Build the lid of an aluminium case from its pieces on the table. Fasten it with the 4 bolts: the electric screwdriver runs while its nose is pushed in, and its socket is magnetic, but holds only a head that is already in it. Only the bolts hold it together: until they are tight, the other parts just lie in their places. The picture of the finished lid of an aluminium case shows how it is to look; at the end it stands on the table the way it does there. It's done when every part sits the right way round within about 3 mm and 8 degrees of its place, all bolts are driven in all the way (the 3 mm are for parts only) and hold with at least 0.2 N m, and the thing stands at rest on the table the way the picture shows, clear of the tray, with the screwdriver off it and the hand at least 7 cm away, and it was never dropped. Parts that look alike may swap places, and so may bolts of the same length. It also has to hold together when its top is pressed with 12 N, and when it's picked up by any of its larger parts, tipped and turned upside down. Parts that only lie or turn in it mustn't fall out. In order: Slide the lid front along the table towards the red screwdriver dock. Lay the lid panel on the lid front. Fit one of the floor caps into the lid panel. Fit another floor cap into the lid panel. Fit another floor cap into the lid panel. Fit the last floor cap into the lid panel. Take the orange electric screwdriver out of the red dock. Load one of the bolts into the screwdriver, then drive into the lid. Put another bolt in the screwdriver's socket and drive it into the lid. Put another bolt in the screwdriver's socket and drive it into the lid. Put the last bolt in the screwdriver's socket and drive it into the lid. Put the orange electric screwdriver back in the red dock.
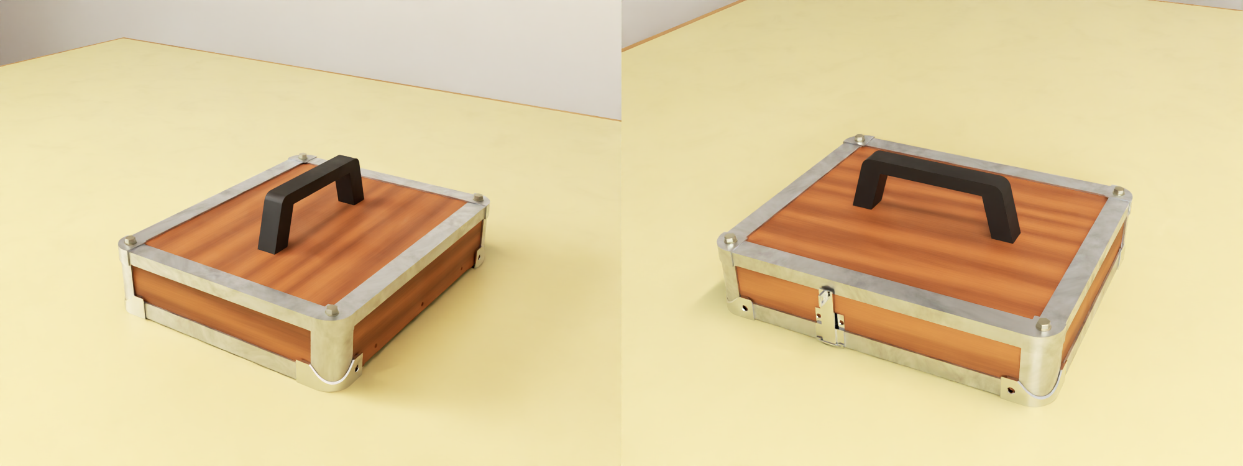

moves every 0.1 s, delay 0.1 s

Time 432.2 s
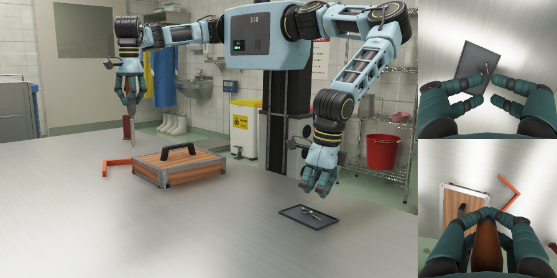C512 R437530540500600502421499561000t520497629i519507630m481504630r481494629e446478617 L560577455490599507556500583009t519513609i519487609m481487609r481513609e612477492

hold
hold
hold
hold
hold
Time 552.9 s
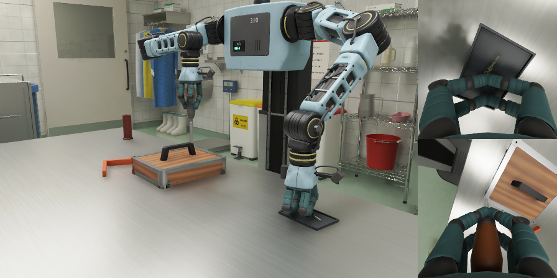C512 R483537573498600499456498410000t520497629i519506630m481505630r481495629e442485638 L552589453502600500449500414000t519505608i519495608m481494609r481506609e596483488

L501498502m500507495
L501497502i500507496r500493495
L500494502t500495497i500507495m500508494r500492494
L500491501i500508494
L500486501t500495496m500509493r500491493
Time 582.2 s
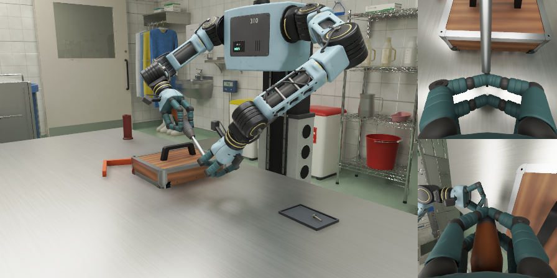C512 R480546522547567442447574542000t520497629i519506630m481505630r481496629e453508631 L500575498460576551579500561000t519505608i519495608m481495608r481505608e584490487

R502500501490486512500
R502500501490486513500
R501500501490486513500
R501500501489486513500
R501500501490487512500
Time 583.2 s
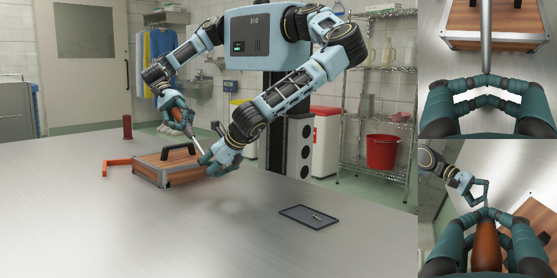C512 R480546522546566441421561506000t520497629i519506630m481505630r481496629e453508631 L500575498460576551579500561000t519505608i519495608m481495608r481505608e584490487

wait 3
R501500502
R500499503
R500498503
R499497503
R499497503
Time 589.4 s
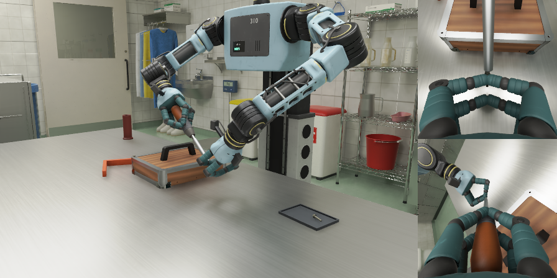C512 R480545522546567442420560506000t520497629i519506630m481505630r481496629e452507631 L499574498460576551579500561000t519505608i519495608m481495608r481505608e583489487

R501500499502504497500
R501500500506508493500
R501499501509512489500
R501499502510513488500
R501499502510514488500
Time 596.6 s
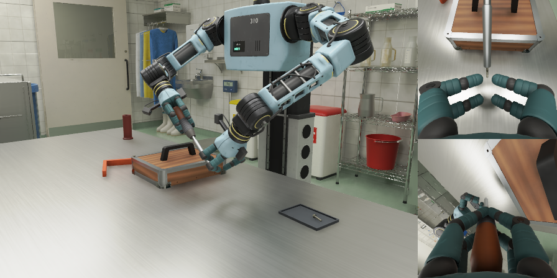C512 R481546522549566443512560579000t520497629i519506630m481505630r481496629e453509631 L502570495460576551579500561011t519514609i519486609m481486609r481514609e587487487

hold
hold
hold
hold
hold
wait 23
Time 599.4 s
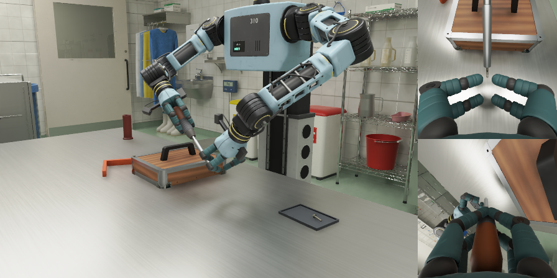C512 R481546522549566443512560579000t520497629i519506630m481505630r481496629e453509631 L502570495460576551579500561011t519514609i519486609m481486609r481514609e587487487

hold
hold
hold
hold
hold
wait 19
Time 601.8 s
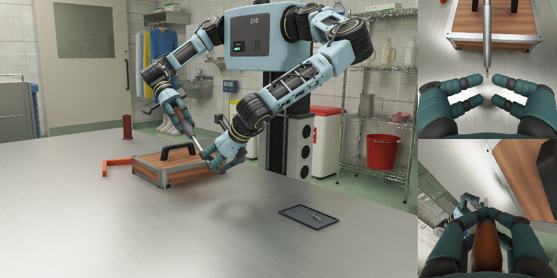C512 R481546522549566443512560579000t520497629i519506630m481505630r481496629e453509631 L502570495460576551579500561011t519514609i519486609m481486609r481514609e587487487

hold
hold
hold
hold
hold
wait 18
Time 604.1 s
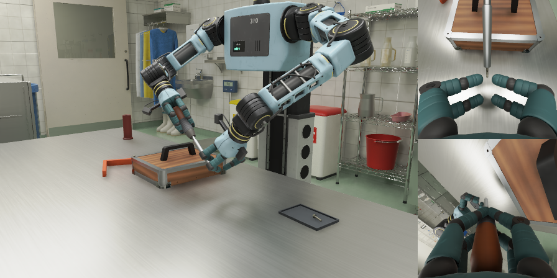C512 R481546522549566443512560579000t520497629i519506630m481505630r481496629e453509631 L502570495460576551579500561011t519514609i519486609m481486609r481514609e587487487

hold
hold
hold
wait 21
L502499500t500499500i500501500m500501500r500499500
L508499496497501498500
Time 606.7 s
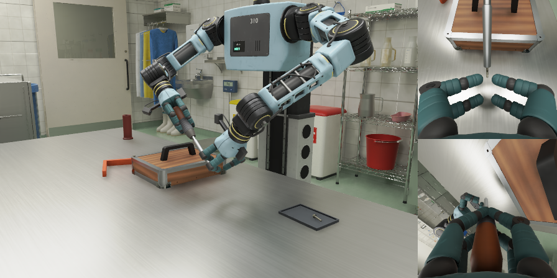C512 R481546522549566443512560579000t520497629i519506630m481505630r481496629e453509631 L502570495460576551579500561011t519514609i519486609m481486609r481514609e587487487

L516499490494502497500
L527501482489504494500e509487498
L536504475486505492500
L543507470484506490500
L547509467483507489500
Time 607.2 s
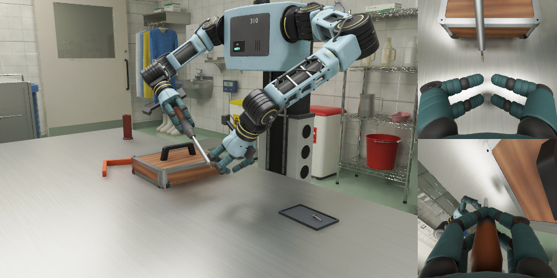C512 R481546522549566443512560579000t520497629i519506630m481505630r481496629e453508631 L512571487468585542582503558009t519513609i519487609m481487609r481513609e592482486

L549509466482508489500
L549507466482508488500
L546506467483508488500
L542505469484507488500
L535504475487506490500e506494501
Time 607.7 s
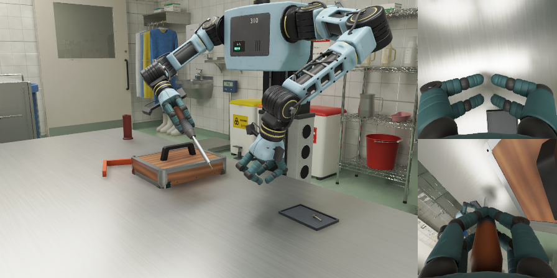C512 R481546522549566443512560579000t520497629i519506630m481505630r481496629e453508631 L532575472485596522588503547009t519513609i519487609m481487609r481513609e599479487

L528503482490504492500
L518501490494503495500
hold
hold
hold
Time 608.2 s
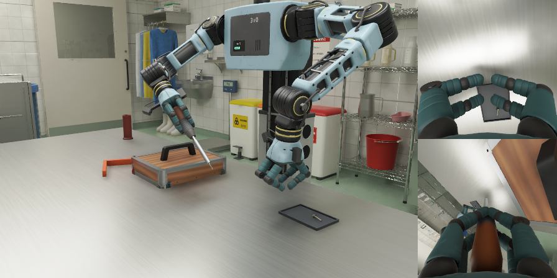C512 R481546522549566443512560579000t520497629i519506630m481505630r481496629e454508631 L541576465495599512590500543009t519513609i519487609m481487609r481513609e601478488

hold
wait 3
B500501500
B500508500
B500521500
B501534501
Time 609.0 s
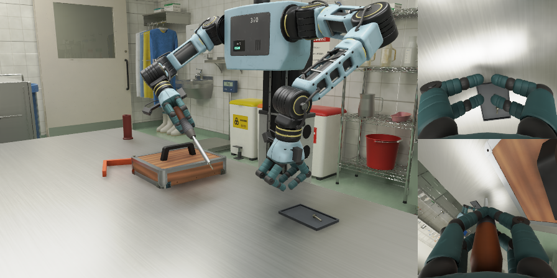C512 R481546522549566443512560579000t520497629i519506630m481505630r481496629e454508630 L542576465495599511590500543009t519513609i519487609m481487609r481513609e602478487

R504499496500500500500 B501544501
R504499496 B501548501
B500547501
B500539501
B500527501
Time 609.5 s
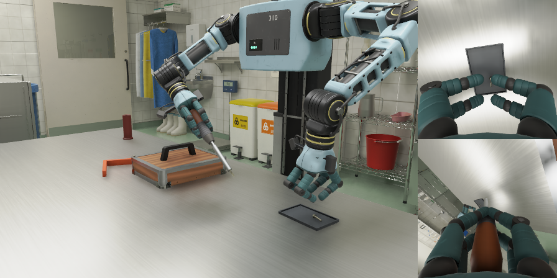C512 R497546501549566443512560579000t520497629i519506630m481505630r481496629e470508609 L558577444495599512590500543009t519513609i519487609m481487609r481513609e618478467

B501512500
hold
hold
R500499502
hold
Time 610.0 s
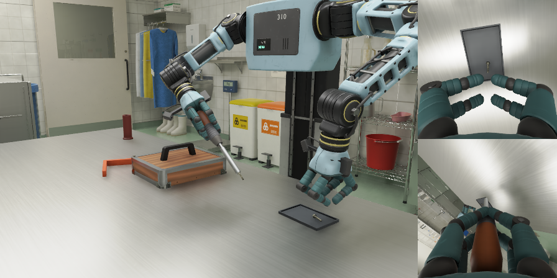C512 R499546499550565443512560579000t520497629i519506630m481505630r481496629e472508607 L560576442495599511590500543009t519513609i519487609m481487609r481513609e620478464

L503501499
hold
hold
hold
hold
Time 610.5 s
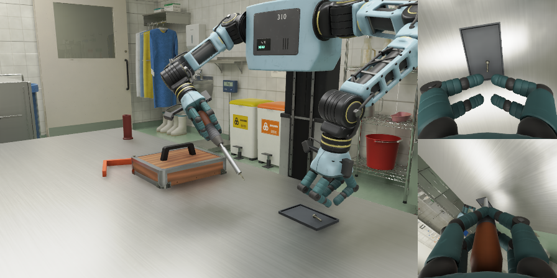C512 R500546498550566443512560579000t520497629i519506630m481505630r481496629e472508606 L560576441495599512590500543009t519513609i519487609m481487609r481513609e620478464

hold
hold
hold
hold
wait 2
R500498502
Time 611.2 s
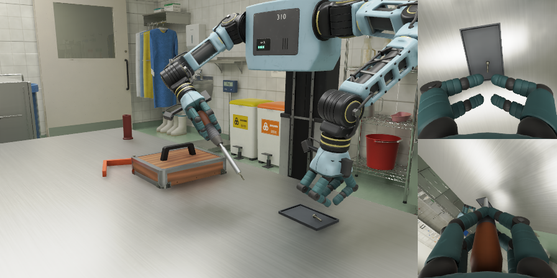C512 R500546498550566443512560579000t520497629i519506630m481505630r481496629e472508606 L560576441495599512590500543009t519513609i519487609m481487609r481513609e620478464

R495495502502498504500
R488490503504497508500
R479485505507494514500
R471482506510491519500
R466480506512488522500
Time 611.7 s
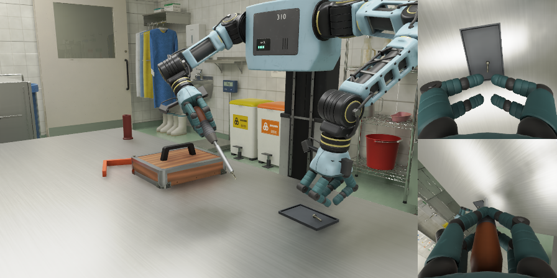C512 R493542499543576451499555584000t520497629i519506630m481505630r481496629e469502603 L560576441495599512590500543009t519513609i519487609m481487609r481513609e620478464

R463479505514487524500
R462477505515486524500
R462475506516486524500
R462474506517485523500
R463474507518484522500
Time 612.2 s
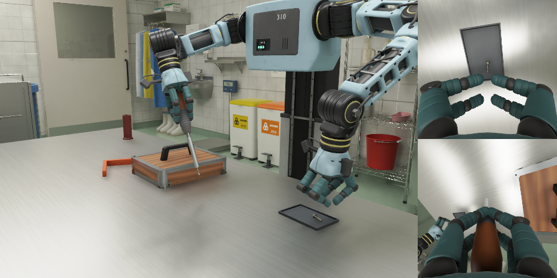C512 R477534502521595477467529590000t520497629i519506630m481505630r481496629e467487591 L560576441495599512590500543009t519513609i519487609m481487609r481513609e620478464

R465476507519484520500
R469480507518485518500
R477492506514489513500
R486504505508494508500
R493509504504497504500
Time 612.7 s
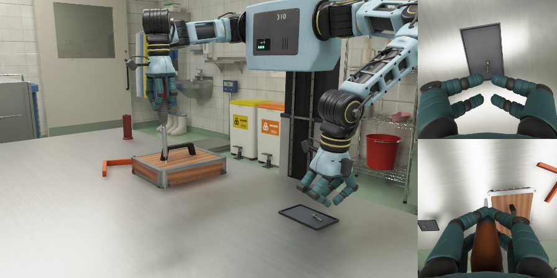C512 R465528504502600501447500585000t520497629i519506630m481505630r481496629e471477581 L560576441495599512590500543009t519513609i519487609m481487609r481513609e620478464

hold
hold
hold
hold
hold
hold
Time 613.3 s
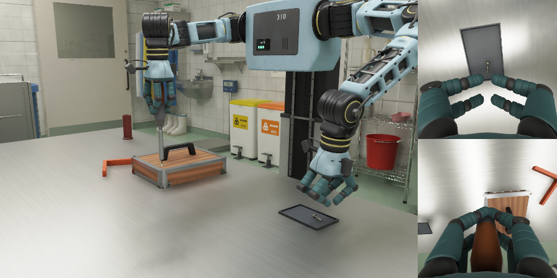C512 R464530504500600503446497584000t520497629i519506630m481505630r481495629e472477580 L560576441495599512590500543009t519513609i519487609m481487609r481513609e620478464

hold
hold
hold
hold
hold
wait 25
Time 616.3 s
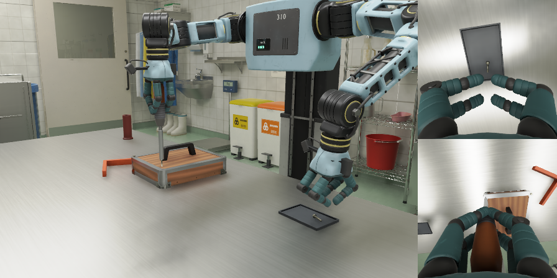C512 R464530504500600503446497584000t520497629i519506630m481505630r481495629e472477580 L560576441495599512590500543009t519513609i519487609m481487609r481513609e620478464

hold
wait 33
R501500501
R501503501
R501504501
R501503501
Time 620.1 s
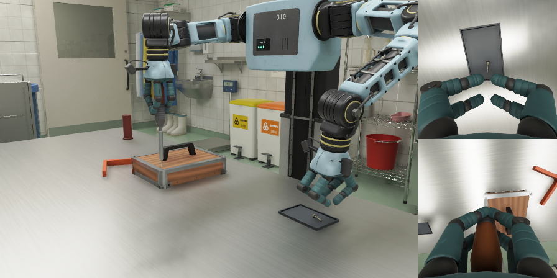C512 R464531504500600503446497584000t520497629i519506630m481505630r481495629e472477580 L560576441495599512590500543009t519513609i519487609m481487609r481513609e620478464

R501502501
hold
R501501502
hold
R500501502
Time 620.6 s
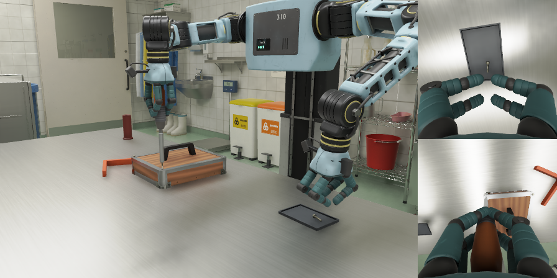C512 R464532504500600503446497584000t520497629i519506630m481505630r481495629e472478579 L560576441495599512590500543009t519513609i519487609m481487609r481513609e620478464

R500501502
R500502502
R500502502
hold
hold
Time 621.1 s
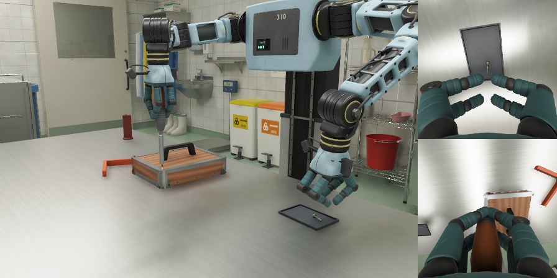C512 R464534504500600503446497584000t520497629i519506630m481505630r481495629e473478579 L560576441495599512590500543009t519513609i519487609m481487609r481513609e620478464

R501499502
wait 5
R500500502
R500502502
R500504502
R501505502
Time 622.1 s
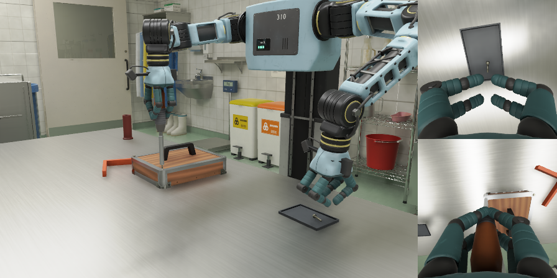C512 R464534504500600503446497584000t520497629i519506630m481505630r481495629e473479580 L560576441495599512590500543009t519513609i519487609m481487609r481513609e620478464

R501505502
R501505502
R500505502
R500506502
R500506502
